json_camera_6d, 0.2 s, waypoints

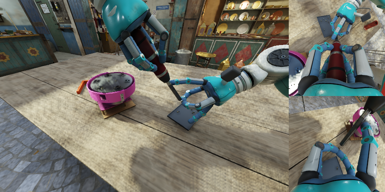R 114 23 293, -84 43 33, 12 -45 89, 0, tips 0 -4 111, 75 0 122, 0 6 111, -75 0 122. L 22 -76 220, 59 66 47, 77 -28 -58, 23, tips 0 18 122, 20 0 122, 0 -18 122, -16 0 123. Base. Head 7 37. Camera 315, 0 -80 -60
{"right": {"position": [0.114, 0.023, 0.293], "rotation": [-0.525, -0.786, -0.326, 0.118, -0.446, 0.887], "gripper": 0.000, "thumb": [0.000, -0.004, 0.111], "index": [0.075, 0.000, 0.122], "middle": [0.000, 0.006, 0.111], "ring": [-0.075, 0.000, 0.122]}, "left": {"position": [0.022, -0.076, 0.220], "rotation": [0.247, -0.700, 0.670, 0.767, -0.282, -0.577], "gripper": 0.023, "thumb": [0.000, 0.018, 0.122], "index": [0.020, 0.000, 0.122], "middle": [0.000, -0.018, 0.122], "ring": [-0.016, 0.000, 0.123]}, "base": [0.000, 0.000, 0.000], "head": [0.126, 0.640]}

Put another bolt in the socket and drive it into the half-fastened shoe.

{"right": {"position": [0.114, 0.023, 0.293], "rotation": [-0.525, -0.787, -0.326, 0.118, -0.446, 0.887], "gripper": 0.000, "thumb": [0.000, 0.002, 0.105], "index": [0.076, 0.000, 0.122], "middle": [0.000, -0.005, 0.102], "ring": [-0.075, 0.000, 0.122]}, "left": {"position": [0.023, -0.074, 0.220], "rotation": [0.247, -0.700, 0.670, 0.766, -0.282, -0.577], "gripper": 0.008, "thumb": [0.002, -0.004, 0.109], "index": [-0.016, -0.003, 0.096], "middle": [0.009, 0.016, 0.098], "ring": [0.012, -0.004, 0.104]}, "base": [0.000, 0.000, 0.000], "head": [0.124, 0.640]}
